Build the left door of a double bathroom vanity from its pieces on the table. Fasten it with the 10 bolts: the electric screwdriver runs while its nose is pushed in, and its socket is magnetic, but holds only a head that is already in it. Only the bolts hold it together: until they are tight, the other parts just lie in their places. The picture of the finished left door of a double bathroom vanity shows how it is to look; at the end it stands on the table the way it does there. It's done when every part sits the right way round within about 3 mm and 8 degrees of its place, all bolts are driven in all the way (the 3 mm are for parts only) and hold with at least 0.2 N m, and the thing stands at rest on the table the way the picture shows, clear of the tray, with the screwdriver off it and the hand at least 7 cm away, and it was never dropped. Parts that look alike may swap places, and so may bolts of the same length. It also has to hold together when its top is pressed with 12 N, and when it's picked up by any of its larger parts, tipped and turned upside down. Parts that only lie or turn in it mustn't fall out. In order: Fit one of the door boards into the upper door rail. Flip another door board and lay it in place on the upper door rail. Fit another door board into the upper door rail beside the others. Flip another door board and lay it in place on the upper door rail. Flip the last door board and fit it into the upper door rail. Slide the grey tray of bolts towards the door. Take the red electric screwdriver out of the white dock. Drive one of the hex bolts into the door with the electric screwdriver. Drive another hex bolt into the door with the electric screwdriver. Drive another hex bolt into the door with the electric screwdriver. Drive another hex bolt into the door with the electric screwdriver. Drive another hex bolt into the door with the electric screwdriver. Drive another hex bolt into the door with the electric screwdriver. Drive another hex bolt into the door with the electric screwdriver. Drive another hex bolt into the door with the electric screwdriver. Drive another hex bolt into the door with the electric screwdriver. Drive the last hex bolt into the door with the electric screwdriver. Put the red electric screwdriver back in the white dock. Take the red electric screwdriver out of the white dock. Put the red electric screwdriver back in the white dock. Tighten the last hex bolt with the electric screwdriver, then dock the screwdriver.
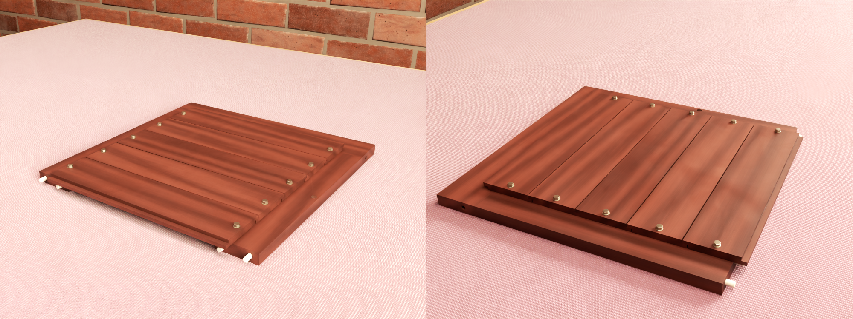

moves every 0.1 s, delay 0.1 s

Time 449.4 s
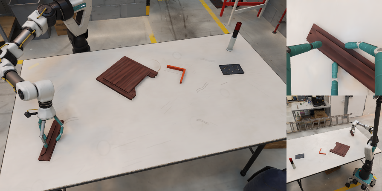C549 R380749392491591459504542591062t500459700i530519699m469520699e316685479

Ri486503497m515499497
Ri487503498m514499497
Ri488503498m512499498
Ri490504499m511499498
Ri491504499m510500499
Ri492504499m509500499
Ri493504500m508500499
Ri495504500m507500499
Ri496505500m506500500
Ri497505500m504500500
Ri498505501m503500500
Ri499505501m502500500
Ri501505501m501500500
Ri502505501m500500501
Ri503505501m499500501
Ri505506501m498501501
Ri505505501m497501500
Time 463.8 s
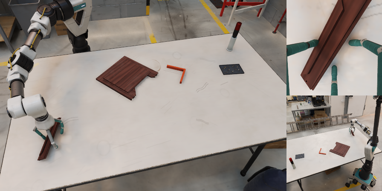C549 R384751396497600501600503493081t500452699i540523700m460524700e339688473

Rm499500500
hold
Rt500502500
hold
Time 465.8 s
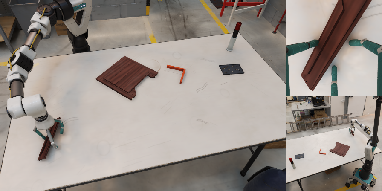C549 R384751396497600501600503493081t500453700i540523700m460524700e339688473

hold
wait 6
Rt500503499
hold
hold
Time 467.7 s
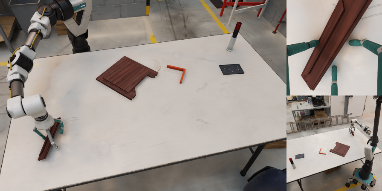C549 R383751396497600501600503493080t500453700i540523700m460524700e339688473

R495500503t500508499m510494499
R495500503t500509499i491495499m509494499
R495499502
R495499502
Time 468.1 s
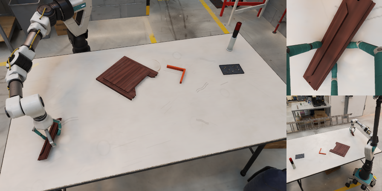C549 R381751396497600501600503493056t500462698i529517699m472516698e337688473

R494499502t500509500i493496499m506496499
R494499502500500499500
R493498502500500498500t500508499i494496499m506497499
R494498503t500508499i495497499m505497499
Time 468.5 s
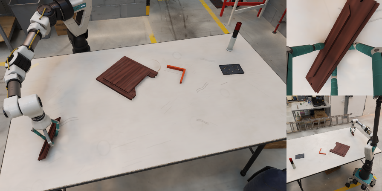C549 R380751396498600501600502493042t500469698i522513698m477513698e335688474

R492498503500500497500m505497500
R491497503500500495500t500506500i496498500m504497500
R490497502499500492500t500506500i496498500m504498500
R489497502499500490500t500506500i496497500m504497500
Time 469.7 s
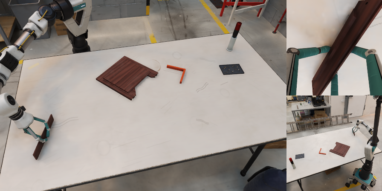C549 R372750397532595499595468493018t500482698i512508698m488508697e314691480

R487497502499500480500t500497501i505503501m495503501
R490497502499500484500
R494498501499500494500
R500498502500500508500
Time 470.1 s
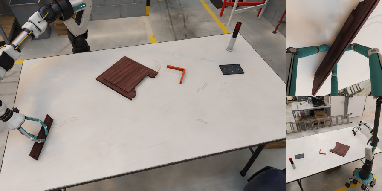C549 R370749397550587497586450494032t500477700i519511699m481511699e306693485

R504498502501500519500t500495500i505502500m495502500
R507498502501500526500t500493499
R506499502501500527500t500494500
R505500502501500525500t500489500i506504500m494503500
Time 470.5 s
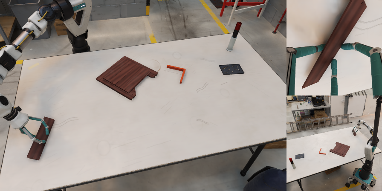C549 R370749397530596499595470494042t500472699i524514699m476514699e313691481

R503500501501500521500t500493500i504503500m496502500
R502501501500500517500t500492500i510505500m491504500
R501501501500500513500t500498500i506502500
R501501501500500510500t500494500i509504500m490505500
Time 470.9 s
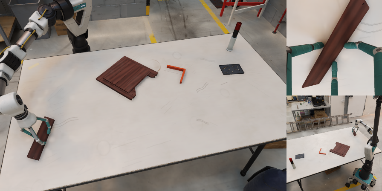C549 R369750397509600500599491493061t500463699i532519699m469519699e321689477

R499500502500500507500t500496500
R498501502500500505500t500492500i511505500m489505500
R497500502t500496500i507502500m494502500
R496499502500500502500t500492500i509504500m494503500
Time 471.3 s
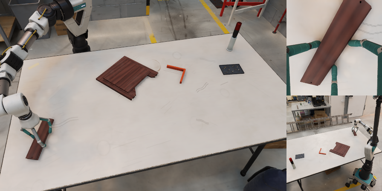C549 R368751397503600501600497493080t500456699i541524699m459524699e323688477

R496497502i502501500m499501500
R495496502t500491500i505503500m495503500
R496491502500500502500t500491500i505504500m493504500
R498483502
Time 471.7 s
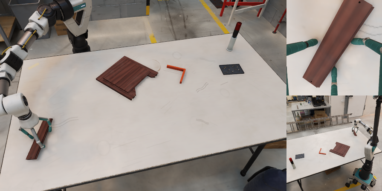C549 R367751397502600501600498493094t500447699i547527699m454526699e323688476

R500479501i502502500m497502500
R501483502
hold
hold
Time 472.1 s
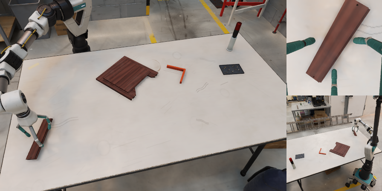C549 R367746397500600501600500493103t500442699i550529699m449529699e324686476

hold
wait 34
R500498501499499501500t500501500i499499500m501499500
R499497501497491500500
R498496501494480498500t500503500i498499500m502499500
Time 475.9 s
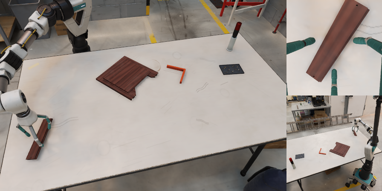C549 R367746397500600501600500494103t500442699i550529699m450529699e324686476

R497495501491469497500t500507500i492495500m509495500
R496494500489463497500t500517499i479488498m521488498
R497494500488461499500t500529496i465480494m535480494
R497494500487460500500t500497501i505503501m495503501
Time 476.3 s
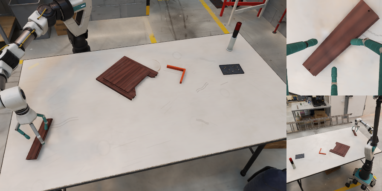C549 R366745396503600493598499521080t500452699i540523699m460523699e317686478

R497494500487460501500t500486502
R496494500486460502500t500499502i507504503m493504503
R496494500486460503500t500506500i498499500m502499500
R496494500485461504500t500499500i501501500m499501500
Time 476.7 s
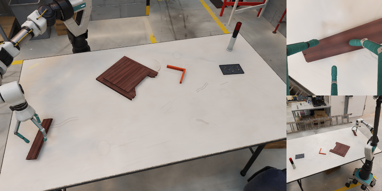C549 R365743395508598480576508565072t500458700i537521700m463521700e306684483

R496494500485461505500
R496494500484462506500t500499500i501500500m499500500
R496495500484463507500t500500499i500500499m500500499
R496495500485466508500
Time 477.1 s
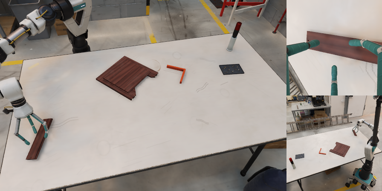C549 R365741394513594468541524588078t500455700i540523700m461523700e297680488

R497496501489476506500t500499500m499501500
R499497501
R500498501498495501500
hold
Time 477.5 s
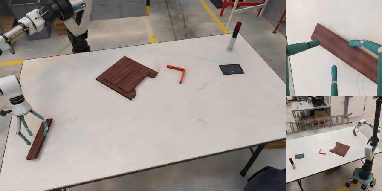C549 R364741393516591461516536592080t500454699i540523699m460523699e294677490

hold
hold
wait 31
R500500502
R500505503
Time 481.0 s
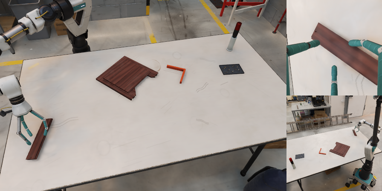C549 R364741393517591461515536592080t500454700i540523699m460523700e294677490

R499510503
R499513503
R500513502
R500511502
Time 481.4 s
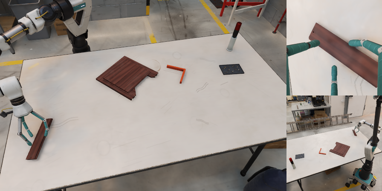C549 R364744393517591461515536592080t500454700i540523699m460523700e293677491

R500509502
hold
hold
hold
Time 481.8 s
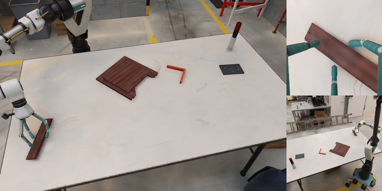C549 R364747394517591461515536592079t500454700i540523699m460523700e293678491

Rt500504500i497498501m503498500
Rt500510500i492495501m508495500
R501499501t500512500i490494500m510494500
Rt500503499i496498499m504498499
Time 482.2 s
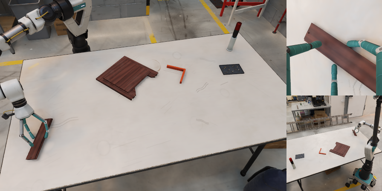C549 R364747394516591461515536592066t500461700i534520700m465520700e293678491

Rt500508499i490494498m511494498
Rt500509499i488494498m512493498
Rt500510499i488494498m512494498
Rt500497501i498502501m503501501
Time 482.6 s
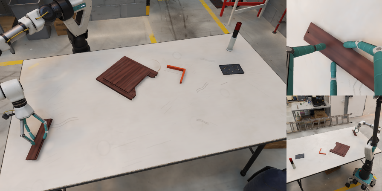C549 R364748394517591461515536592051t500472698i530514699m469515699e293678491

hold
Ri497503500m504503500
Ri497503500m504502500
Rm505502500
Ri496503500
hold
Ri495502499m506502499
hold
Rm507503499
Ri494502500
Rm508503499
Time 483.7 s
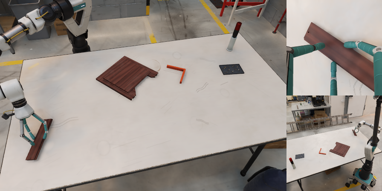C549 R364747393517591461515536592055t500468700i530516700m469516700e293678491

Ri493502500
R500498502i493502499m509503499
R500496502i492502499
R500491502m510502498
R500484502m510502498
R501475501i491500498m510500498
R500469501i490499498m510498498
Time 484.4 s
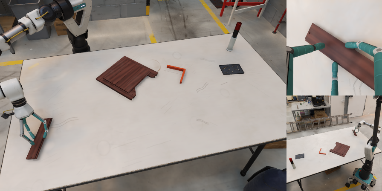C549 R364745394517591461515536592057t500468700i531519700m470520700e293677491

R500470501i489498498m510497498
R500478501i489497498m510496498
Ri488496498
Ri488496497m511496498
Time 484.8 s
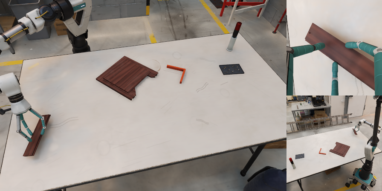C549 R364737393517591461515536592057t500468700i531519700m470519700e293676491

Ri487496497m511496498
Ri487496497m512496497
Rm513496497
Ri487496497
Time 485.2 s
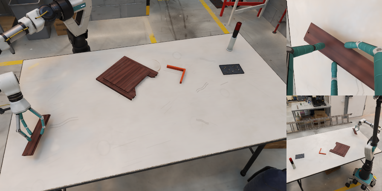C549 R364736393517591461515536592055t500468700i530518700m469518700e293676490

Ri486496497m513496497
Rm514496497
Ri485497497
Rm515497497
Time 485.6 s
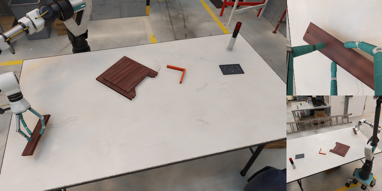C549 R364736393517591461515536592055t500468700i531516700m470516699e293676490

Ri484497497
Rm516497497
hold
Ri483497497
Rm517497497
Ri482497497
Rm518497497
Ri481497496
hold
Rm519497497
Ri480497496
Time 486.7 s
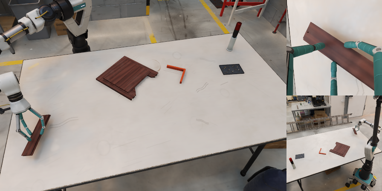C549 R364736393517591461515536592055t500468700i530517700m470516700e293676490

Rm520497496
hold
Ri479496496
Ri479496495m521497495
Ri478496495
Rm522497495
hold
Ri477496495
Rm523497494
Ri477496494
Ri476496494m524497494
Rm524497494
hold
Ri475496494
Rm525497493
R500497502i474496494
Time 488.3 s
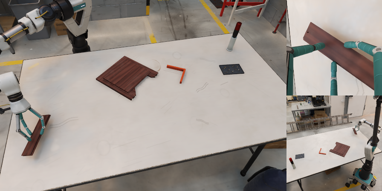C549 R364736393517591461515536592055t500468700i530516700m470516700e293676490

R500491502i474496493m526497493
R500484502
R500484501i473496493m527497493
hold
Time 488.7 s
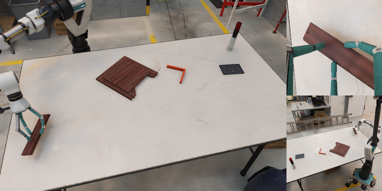C549 R364734393517591461515537592055t500468700i530517700m470517700e294676490

R500495501
Ri472496493m528496493
hold
Ri471496492
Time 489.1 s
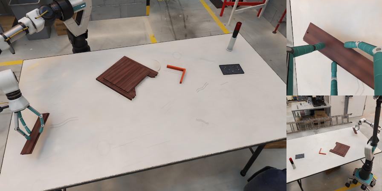C549 R364733393517591461515536592055t500468700i530517700m470517700e294676490

Rm529496492
B500501502
Ri470496492m530496492 B502507511
B505516525
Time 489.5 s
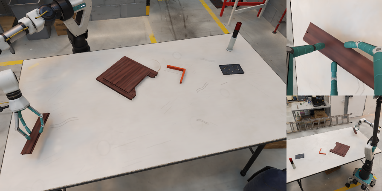C549 R365733393517591462515536592055t500468700i530517700m470517700e294676490

B508526541
R507494506i469495491m531496492 B511534555
B512541566
Ri468495491 B513544572
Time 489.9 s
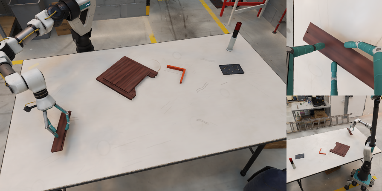C549 R411732401523591464500537593055t500468700i530516700m470517700e327676486

Rm532495492 B513544574
B513541572
Ri467495490m533495491 B511537566
B510531556
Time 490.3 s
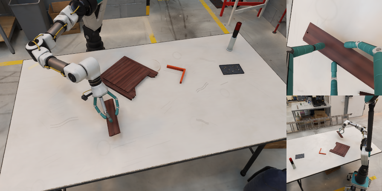C549 R464732420528591469483537592055t500468700i530517700m470517700e361676487

B508524542
Ri466495490m534495491 B505516527
hold
hold
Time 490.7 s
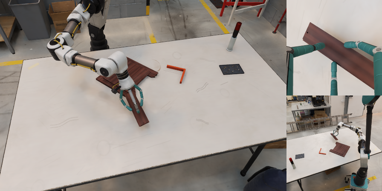C549 R493732434531591472474536589055t500468700i530516700m469517700e388676491

Ri465495490m535494490
hold
Ri465495489m536494490
Ri464495489
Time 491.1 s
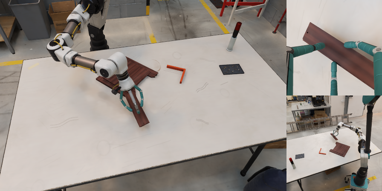C549 R492734432532591473474536590055t500468700i530516700m470517700e388676490

Rm537494490
hold
Ri463495489m537494489
Rm538494489
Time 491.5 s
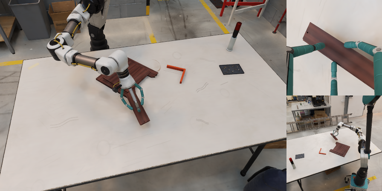C549 R493732435532591472474537589055t500468700i530517700m470517700e388676491

hold
Ri462495489
Rm539494489
R500497503i462495488
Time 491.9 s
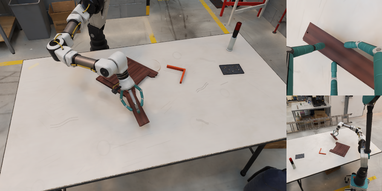C549 R492733433532591473474536590055t500468700i530517700m470517700e387676490

Rm540493488
Ri461495488
hold
Rm541493488
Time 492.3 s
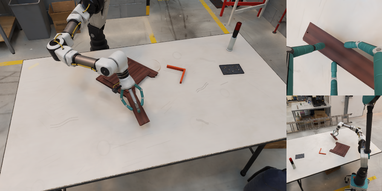C549 R492732434532591472474537589055t500468700i530517700m470517700e387676491

Ri460495488
Rm541493487
Rm542493487
hold
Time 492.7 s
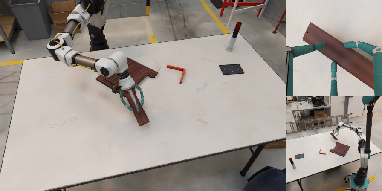C549 R492733433532591472474536589055t500468700i530517700m470517700e387676491

Ri459495488
hold
Rm543493487
Ri458494487
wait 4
Ri457494487
hold
Rm544493487
hold
Ri456494487
hold
hold
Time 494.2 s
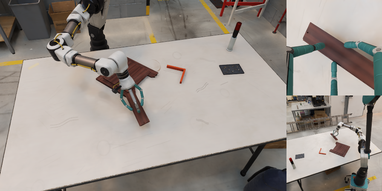C549 R492733434532591472474536589055t500468700i530517700m470517700e387676491

Ri456494486m544494486
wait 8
R501498510501504501500
R504498522503511503500
R508499538505518506500
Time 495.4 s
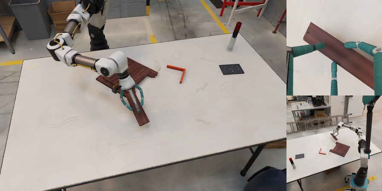C549 R492733434531591472474536590055t500468700i530517700m470517700e388676491

R510500550506524508500
R512501558506527510500
R512500561505529510500
R512500562504530510500
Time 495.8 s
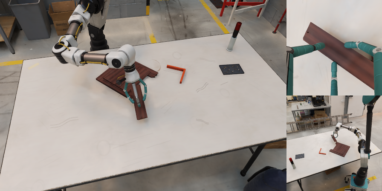C549 R495734447518594472493529595055t500468700i530517700m470517700e395681490

R512501561502530510500
R512502561501530510500e554513505
R513502561500530510500e555503506
R513503562498531511500e554489506
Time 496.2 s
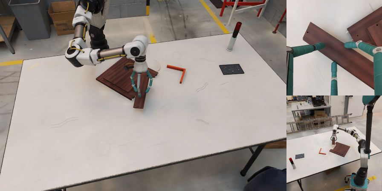C549 R498735469497596473525527593055t500468700i530518700m470517700e415687490

R512503561497530511500e553474506
R509507552496526509500e544471506
R506513538496520507500e531478505
R502515523m544494486
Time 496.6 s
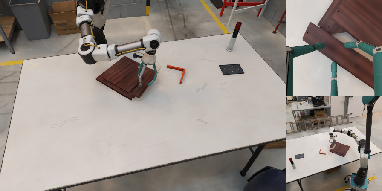C549 R501737485479594474547533582055t500468700i530518700m470517700e428681491

R500511512499506502500
hold
hold
hold
